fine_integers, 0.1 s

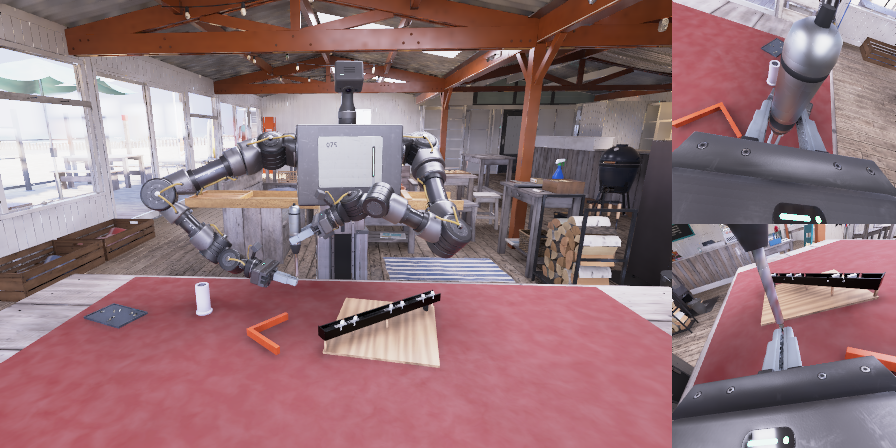R 281 -200 81, 33 92 -23, 94 -34 0, 2. L 285 -192 221, -8 -88 -48, -100 9 0, 35. Base. Camera 1359 -188 527, -96 11 -24, 11 99 0
28136,-19956,8081,-16581,-11612,-13065,214,28492,-19151,22067,14841,-16190,8841,3537,0,0,0

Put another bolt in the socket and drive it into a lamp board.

28122,-19950,8452,-16576,-11622,-13069,527,28471,-19116,22155,14827,-16179,8855,49,9,7,0
